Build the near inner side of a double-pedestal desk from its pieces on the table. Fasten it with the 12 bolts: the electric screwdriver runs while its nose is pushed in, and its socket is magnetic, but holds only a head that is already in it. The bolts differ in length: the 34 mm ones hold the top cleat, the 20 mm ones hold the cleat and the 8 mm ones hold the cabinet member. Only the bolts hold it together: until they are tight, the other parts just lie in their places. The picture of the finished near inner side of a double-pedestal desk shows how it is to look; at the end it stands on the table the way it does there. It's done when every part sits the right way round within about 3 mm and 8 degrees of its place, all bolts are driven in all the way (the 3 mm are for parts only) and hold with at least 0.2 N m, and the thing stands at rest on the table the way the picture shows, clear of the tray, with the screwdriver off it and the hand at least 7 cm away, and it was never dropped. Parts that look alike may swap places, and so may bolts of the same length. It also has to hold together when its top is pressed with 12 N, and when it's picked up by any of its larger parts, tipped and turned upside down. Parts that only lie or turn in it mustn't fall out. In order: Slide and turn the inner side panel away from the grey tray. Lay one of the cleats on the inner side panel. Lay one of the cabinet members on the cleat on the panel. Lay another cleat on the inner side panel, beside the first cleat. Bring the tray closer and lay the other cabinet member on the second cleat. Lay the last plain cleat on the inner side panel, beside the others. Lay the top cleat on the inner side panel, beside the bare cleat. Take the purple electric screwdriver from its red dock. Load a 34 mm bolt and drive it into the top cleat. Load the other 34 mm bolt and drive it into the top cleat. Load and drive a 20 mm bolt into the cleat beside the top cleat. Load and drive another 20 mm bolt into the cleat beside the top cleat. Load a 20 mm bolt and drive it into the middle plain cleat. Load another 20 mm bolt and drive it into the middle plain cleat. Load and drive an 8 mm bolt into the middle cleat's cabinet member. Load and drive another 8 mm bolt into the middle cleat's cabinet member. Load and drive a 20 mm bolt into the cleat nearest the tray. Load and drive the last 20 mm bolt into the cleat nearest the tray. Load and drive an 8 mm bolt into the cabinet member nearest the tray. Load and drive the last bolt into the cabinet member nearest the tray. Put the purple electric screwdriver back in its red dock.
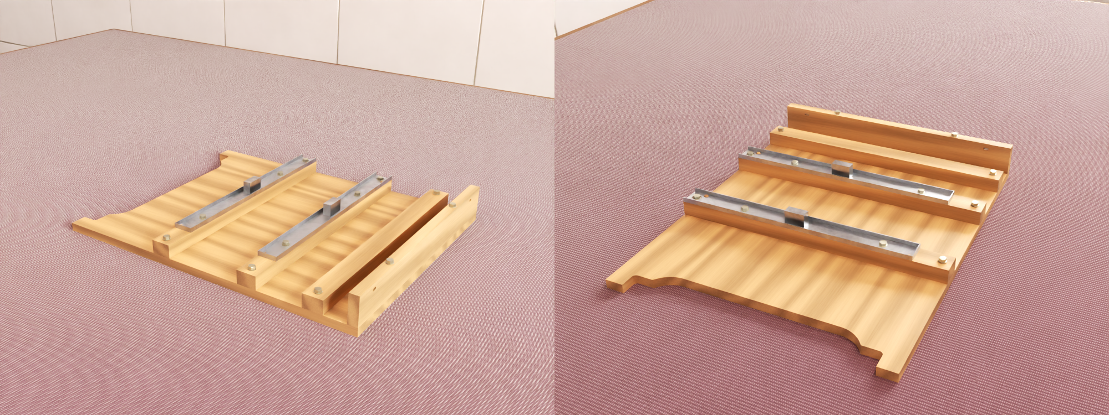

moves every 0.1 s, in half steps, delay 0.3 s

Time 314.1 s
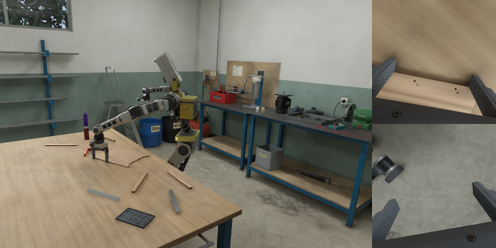C515 R410638865500600500426500567110e470581905 L357679679500600499414500552110e421592666

L511502568500522500500
L515502571502524498500e485494511
L518500568502524498500
L520500566502522498500
L521500560500520498500
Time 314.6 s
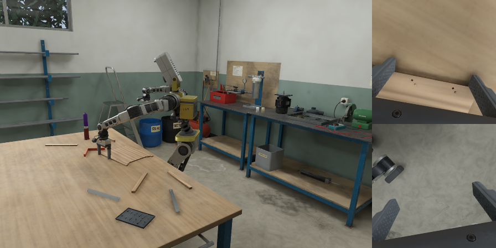C515 R410638865500600500426500567110e470581905 L360679696500600499427500569110e418592668

L521500552500518500500
L516500538500514500500
L509500525500508498500
L504500511
L500498502
